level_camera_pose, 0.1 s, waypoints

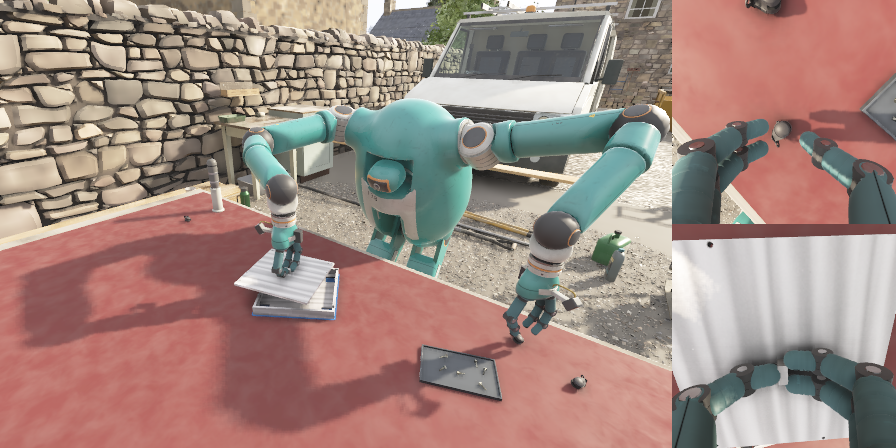R -120 497 750, 0 100 4, 32 -4 95, 2, tips 0 -11 129, 12 8 131, -12 8 131. L 415 504 561, 0 100 0, -94 0 -34, 29, tips 0 24 146, 12 -22 146, -12 -22 146. Base. Camera 1312, 1 43 90, 100 -2 0
R470624437500600504532496595002t500500500i500500500m500500500 L604626390500600500406500466029t500500500i500500500m500500500 B500500500

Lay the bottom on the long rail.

R478626433501600504506496600001t500508496i500492496m500493496 L604626390500600500405500468029 B499500500
